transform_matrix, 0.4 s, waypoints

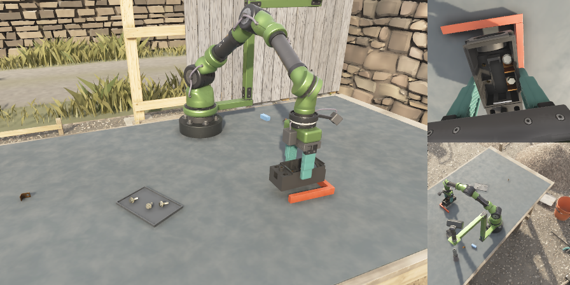R 502 91 71, 0 0 -100, 100 -2 0, 60. Camera 1104 -386 493, -84 33 -43, 37 93 -1
matrix: 0.018 1.000 0.004 0.502 1.000 -0.018 0.004 0.091 0.004 0.004 -1.000 0.071; gripper: 0.060

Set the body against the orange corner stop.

matrix: 0.061 0.998 0.005 0.507 0.998 -0.061 0.004 0.096 0.004 0.005 -1.000 0.046; gripper: 0.050
